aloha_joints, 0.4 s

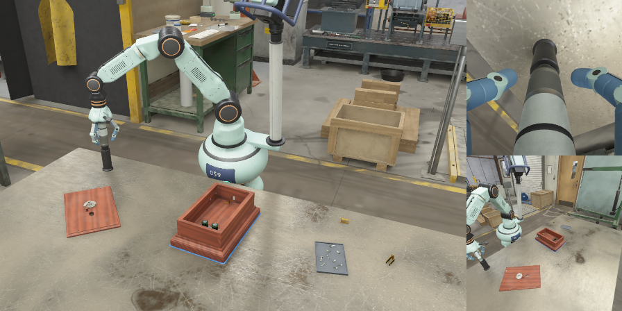R joints 59 26 92 11 56 -4, 262 -447 147, -1 0 -100, 50 -87 0, 62, tips 0 -39 147, 34 19 147, -33 19 147. Torso joints 180. Base. Camera 1560 698 907, -82 -34 -45, -39 92 2
[1.027, 0.460, 1.608, 0.185, 0.977, -0.071, 0.43, 0.000, -0.039, 0.147, 0.034, 0.019, 0.147, -0.033, 0.019, 0.147, 0.180, 0.000, 0.000, 0.000]

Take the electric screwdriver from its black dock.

[1.024, 0.472, 1.621, 0.188, 0.949, -0.073, 0.43, 0.000, -0.039, 0.147, 0.034, 0.020, 0.147, -0.034, 0.020, 0.147, 0.180, 0.000, 0.000, 0.000]
